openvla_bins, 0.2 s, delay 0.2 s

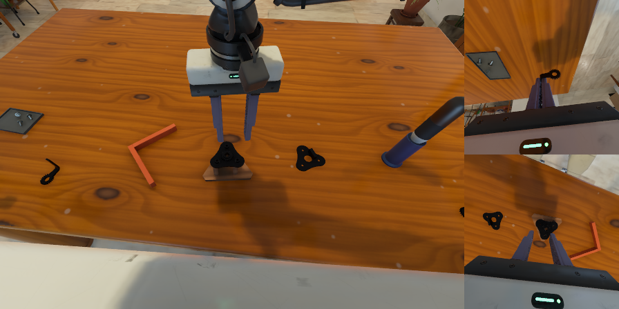R 3 -43 420, 0 55 84, -100 7 -4, 43. L -644 -14 459, -56 39 73, -12 84 -53, 3. Base. Head 4 57. Camera 455, 0 -55 -84

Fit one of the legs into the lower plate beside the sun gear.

161 133 120 128 118 114 85 165 119 129 132 147 117 0 128 128 128 128 128
